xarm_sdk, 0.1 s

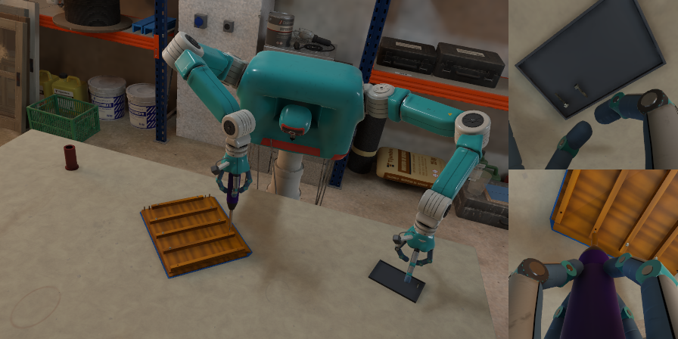R 483 -124 198, 0 2 -100, -94 -35 -1, 29, tips 0 -21 123, 21 0 122, 0 22 122, -21 0 122. L 471 430 68, 1 0 -100, -22 -98 0, 9, tips 0 11 111, 96 0 108, 0 -11 111, -97 0 108. Base. Camera 1486 69 915, -84 -12 -53, -21 97 12
right.set_servo_cartesian([483.0, -124.1, 197.8, -179.6, 1.3, -69.8])
right.set_gripper_position(196)
right.move_thumb(0.0, -20.7, 122.6)
right.move_index(21.1, 0.0, 122.4)
right.move_middle(0.0, 21.8, 122.0)
right.move_ring(-21.2, 0.0, 122.4)
left.set_servo_cartesian([471.2, 430.1, 68.0, 179.9, -0.7, -12.5])
left.set_gripper_position(60)
left.move_thumb(0.0, 11.1, 111.3)
left.move_index(96.1, 0.0, 108.4)
left.move_middle(0.0, -11.1, 111.0)
left.move_ring(-96.6, 0.0, 108.3)
base.move(0.0, 0.0, 0.0)

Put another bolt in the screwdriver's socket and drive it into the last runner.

right.set_servo_cartesian([483.1, -123.9, 198.7, -179.6, 1.3, -69.8])
right.set_gripper_position(95)
right.move_thumb(1.0, 3.3, 108.6)
right.move_index(-13.9, 0.0, 98.4)
right.move_middle(6.0, -10.2, 101.0)
right.move_ring(9.9, 0.0, 103.2)
left.set_servo_cartesian([476.9, 445.5, 42.4, 181.3, 0.0, -11.0])
left.move_thumb(0.0, 10.8, 111.3)
left.move_index(96.4, 0.0, 108.1)
left.move_middle(0.0, -10.7, 111.6)
left.move_ring(-95.7, 0.0, 108.7)
base.move(0.2, 0.0, 0.0)
